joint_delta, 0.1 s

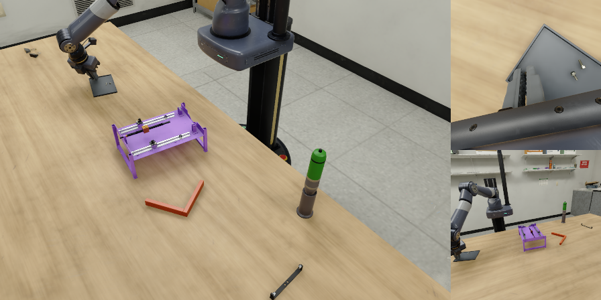R joints 26 85 40 -22 68 130, 541 -320 22, -34 -23 -91, -58 81 1, 6. Torso joints 590. Base. Camera 936 1095 842, -46 -58 -67, -79 61 1

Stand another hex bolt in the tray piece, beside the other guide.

R499483516500501498494 B500500500
